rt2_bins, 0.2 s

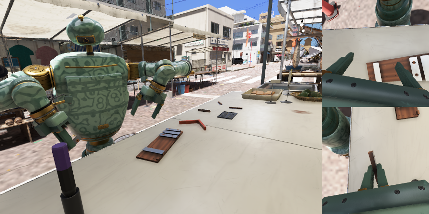R 447 -186 120, 1 36 -93, 84 51 20, 10. L 436 119 163, -29 -38 -88, -11 92 -37, 107. Base. Camera 1066 -204 374, -81 53 -25, 56 83 -5

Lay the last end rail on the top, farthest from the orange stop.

0 120 162 137 142 118 147 255 127 117 133 132 155 163 6 128 128 128
